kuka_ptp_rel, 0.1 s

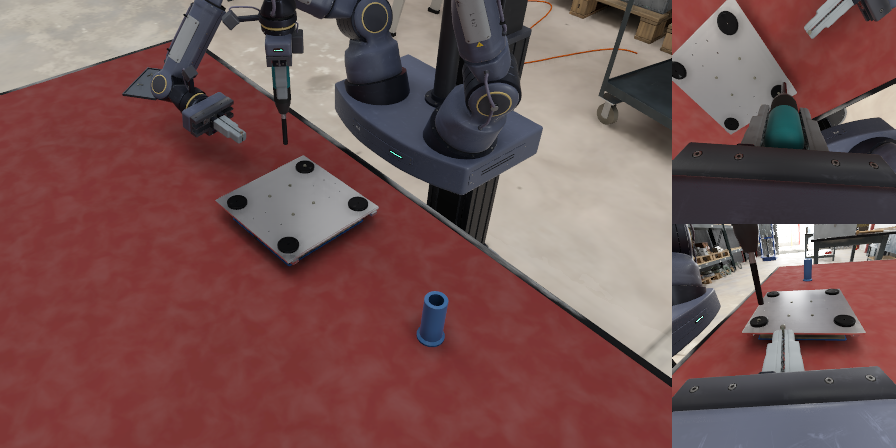R joints 12 56 -10 82 54 91 36, 481 -120 94, -20 97 -16, 98 21 0, 2. L joints -39 33 1 83 -16 78 9, 422 -26 234, 0 0 -100, -58 -81 0, 35. Torso joints 428. Base. Camera 1029 912 872, -46 -58 -67, -79 62 0

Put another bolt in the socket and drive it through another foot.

R: GRIP(0.2)
L: PTP_REL {A1 -0.66, A2 3.49, A3 0.17, A4 -6.68, A5 0.12, A6 3.27, A7 -0.15}
L: GRIP(1.1)
